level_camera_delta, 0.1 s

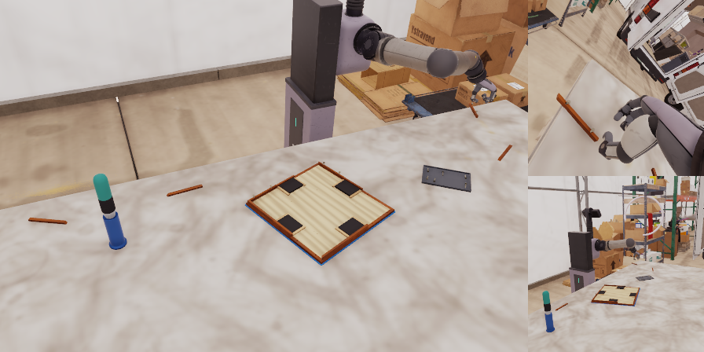R 822 853 1556, -1 100 1, 100 1 -4, 14, tips 15 21 93, 14 59 95, 5 36 65, -9 34 56. Base. Camera 914, 0 61 79, 100 0 0

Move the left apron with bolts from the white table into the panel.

R500500500500500500549t499473511i504528509m499535539r500500500 B500500500
